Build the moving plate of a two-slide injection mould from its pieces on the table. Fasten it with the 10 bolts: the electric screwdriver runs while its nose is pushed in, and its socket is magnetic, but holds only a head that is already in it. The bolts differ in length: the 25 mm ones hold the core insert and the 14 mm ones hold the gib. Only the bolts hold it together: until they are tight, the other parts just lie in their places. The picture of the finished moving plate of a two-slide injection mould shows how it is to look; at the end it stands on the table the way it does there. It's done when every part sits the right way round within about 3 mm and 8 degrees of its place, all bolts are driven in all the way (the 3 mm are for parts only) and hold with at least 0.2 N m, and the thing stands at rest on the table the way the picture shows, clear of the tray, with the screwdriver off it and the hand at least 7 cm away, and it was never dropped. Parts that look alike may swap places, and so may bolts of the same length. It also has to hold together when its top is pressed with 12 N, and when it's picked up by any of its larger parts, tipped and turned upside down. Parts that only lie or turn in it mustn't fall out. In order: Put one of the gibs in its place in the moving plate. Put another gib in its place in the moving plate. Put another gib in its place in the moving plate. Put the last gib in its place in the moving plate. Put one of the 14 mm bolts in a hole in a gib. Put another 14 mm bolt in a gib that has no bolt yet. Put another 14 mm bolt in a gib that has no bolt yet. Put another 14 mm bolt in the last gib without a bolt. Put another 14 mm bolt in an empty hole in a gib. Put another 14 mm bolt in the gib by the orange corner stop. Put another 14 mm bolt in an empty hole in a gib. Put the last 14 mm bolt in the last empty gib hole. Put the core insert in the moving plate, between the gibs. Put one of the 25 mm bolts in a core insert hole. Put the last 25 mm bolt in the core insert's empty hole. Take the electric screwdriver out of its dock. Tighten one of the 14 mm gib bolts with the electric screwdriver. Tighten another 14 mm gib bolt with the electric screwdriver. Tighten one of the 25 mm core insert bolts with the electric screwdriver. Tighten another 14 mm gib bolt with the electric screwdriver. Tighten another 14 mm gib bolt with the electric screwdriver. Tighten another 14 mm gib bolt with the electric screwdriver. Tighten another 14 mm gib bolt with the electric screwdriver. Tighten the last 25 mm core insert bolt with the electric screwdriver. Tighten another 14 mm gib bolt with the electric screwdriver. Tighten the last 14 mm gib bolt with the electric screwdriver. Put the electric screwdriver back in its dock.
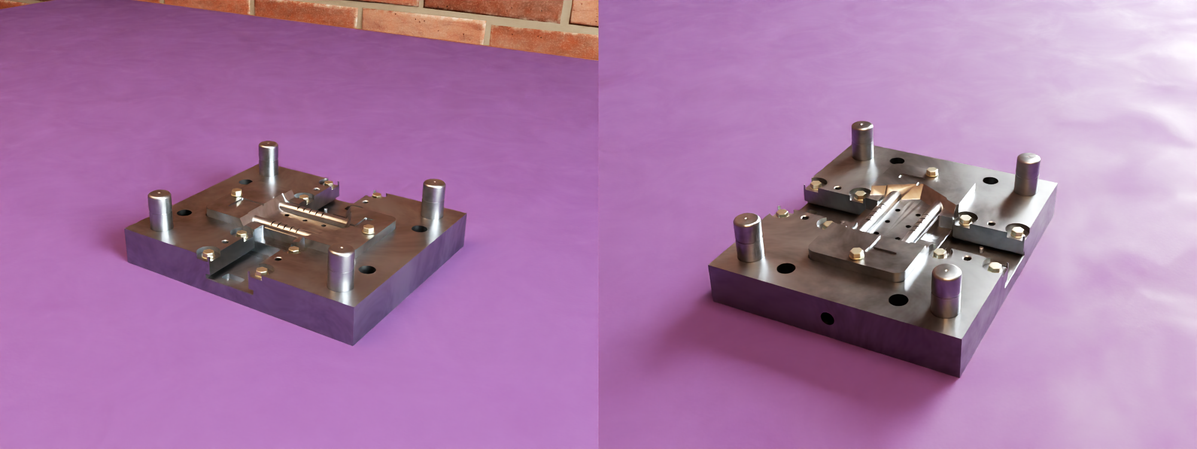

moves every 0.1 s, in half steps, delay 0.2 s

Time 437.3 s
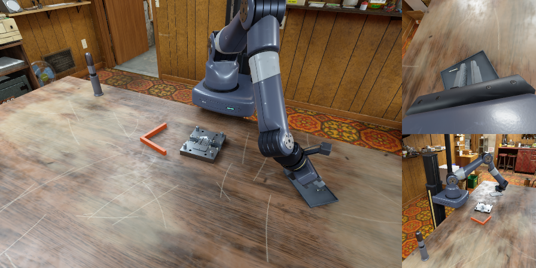C537 R591630365573568507507503400012e538523413

R500508500
hold
hold
hold
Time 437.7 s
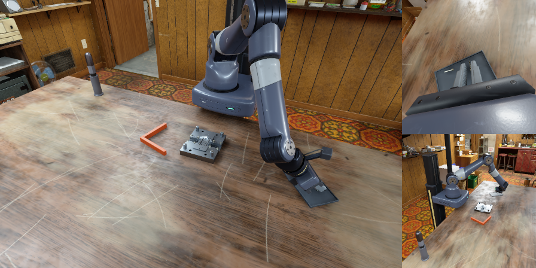C537 R592634364573568507510501400012e539527411

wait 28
R500502502498500500500
R500506502
R500510502
R500510500
